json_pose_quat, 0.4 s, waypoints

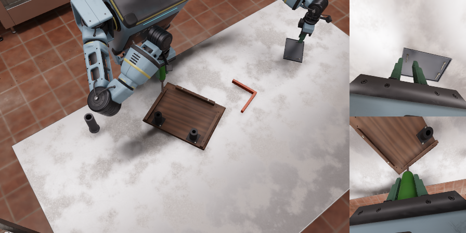R 338 -111 950, 0 1 -100, -1 -100 -1, 33. L 480 672 800, 0 0 -100, 61 -79 0, 26. Base. Camera 986 -524 1961, -39 29 -88, 59 81 1
{"right": {"position": [0.338, -0.111, 0.950], "rotation": [0.004, -1.000, 0.003, -0.001], "gripper": 0.033}, "left": {"position": [0.480, 0.672, 0.800], "rotation": [0.001, 0.947, 0.322, 0.001], "gripper": 0.026}, "base": [0.000, 0.000, 0.000]}

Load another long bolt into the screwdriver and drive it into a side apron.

{"right": {"position": [0.338, -0.113, 0.946], "rotation": [-0.003, -1.000, 0.005, -0.003], "gripper": 0.000}}
